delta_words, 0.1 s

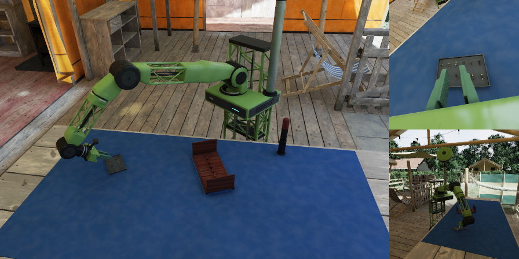R -504 1034 1295, 64 62 45, 57 1 -82, 24. Base. Camera 1097, -2 56 83, 100 3 0

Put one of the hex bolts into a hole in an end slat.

R left 6 down 18 away 2 tipaway 3 cw 7 tipright 5
